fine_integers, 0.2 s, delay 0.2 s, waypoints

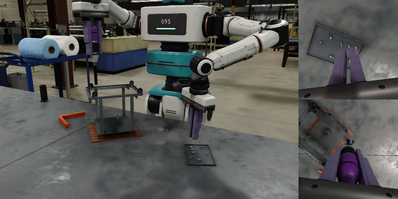R 554 -89 362, 0 1 -100, 99 -11 0, 33. L 448 272 69, -6 -7 -100, -51 -86 9, 8. Base. Camera 1268 562 459, -83 -48 -29, -50 86 0
55427,-8930,36193,-23383,-20893,-64,3252,44779,27200,6929,29507,-8048,-531,773,0,0,0

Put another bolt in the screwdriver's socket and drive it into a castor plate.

57130,-10430,33648,-23387,-20920,-101,2273,45384,28316,3822,30632,-7044,-699,887,-54,1,6
